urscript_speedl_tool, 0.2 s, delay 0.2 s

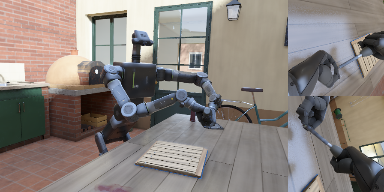R 356 320 1136, 20 87 -46, 98 -17 12, 0, tips 35 63 103, 20 37 70, 6 35 70, -9 31 65, -21 29 64. L 363 353 1296, -88 38 -29, -48 -69 54, 0, tips 18 -39 106, 19 -51 108, 7 -45 63, -10 -43 56, -22 -42 51. Base. Camera 1198, 0 14 99, 100 -3 0

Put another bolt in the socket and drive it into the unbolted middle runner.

speedl(in_tool([0.006, 0.004, 0.005, 0.00, 0.00, 0.00]), a=5) # right
rq_move(255) # right
set_thumb([0.000, 0.000, 0.000]) # right
set_index([0.000, 0.000, 0.000]) # right
set_middle([0.000, 0.000, 0.000]) # right
set_ring([0.000, 0.000, 0.000]) # right
set_little([0.000, 0.000, 0.000]) # right
speedl(in_tool([0.000, 0.000, 0.000, 0.00, 0.00, 0.00]), a=5) # left
rq_move(255) # left
set_thumb([0.000, 0.000, 0.000]) # left
set_index([0.000, 0.000, 0.000]) # left
set_middle([0.000, 0.000, 0.000]) # left
set_ring([0.000, 0.000, 0.000]) # left
set_little([0.000, 0.000, 0.000]) # left
set_base([0.000, 0.000, 0.00])
